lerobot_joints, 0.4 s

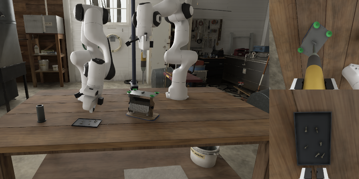R joints 37 15 -24 144 -7 27 -57, 499 -282 86, -4 -17 -98, -97 24 0, 7. L joints 14 -16 29 127 8 67 -51, 397 18 380, 0 0 -100, -100 0 0, 32. Camera 1491 -138 473, -96 9 -27, 9 100 1
{"right_j1.pos": 37.2, "right_j2.pos": 14.7, "right_j3.pos": -24.3, "right_j4.pos": 144.4, "right_j5.pos": -6.6, "right_j6.pos": 26.8, "right_j7.pos": -57.0, "right_grip.pos": 9, "left_j1.pos": 14.2, "left_j2.pos": -16.0, "left_j3.pos": 28.7, "left_j4.pos": 126.7, "left_j5.pos": 8.3, "left_j6.pos": 67.1, "left_j7.pos": -51.2, "left_grip.pos": 40}

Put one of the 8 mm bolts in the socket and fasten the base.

{"right_j1.pos": 37.4, "right_j2.pos": 18.0, "right_j3.pos": -24.3, "right_j4.pos": 143.4, "right_j5.pos": -7.6, "right_j6.pos": 25.4, "right_j7.pos": -55.1, "right_grip.pos": 11, "left_j1.pos": 14.2, "left_j2.pos": -16.0, "left_j3.pos": 28.7, "left_j4.pos": 126.8, "left_j5.pos": 8.3, "left_j6.pos": 67.1, "left_j7.pos": -51.2, "left_grip.pos": 1}
